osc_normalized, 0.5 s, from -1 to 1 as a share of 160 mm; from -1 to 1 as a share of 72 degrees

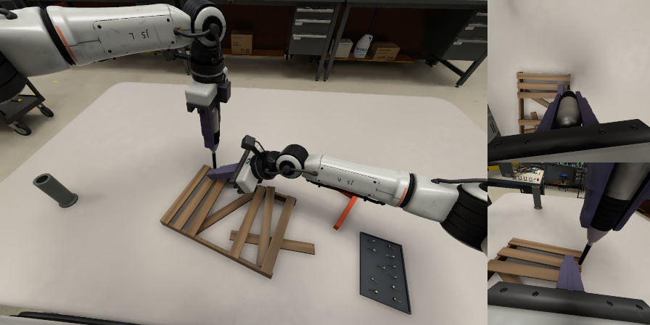R 504 143 46, 21 81 -55, 97 -25 1, 0. L 536 136 163, 0 7 -100, 99 -13 -1, 36. Base. Head 6 48. Camera 147 8 510, 67 7 -74, 11 -99 0

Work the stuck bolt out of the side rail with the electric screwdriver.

[0.000, 0.000, 0.000, 0.000, 0.000, 0.000, 1.00, 0.000, 0.003, 0.004, 0.002, 0.004, 0.000, 0.59, 0.000, 0.000, 0.000, 0.000, 0.000]
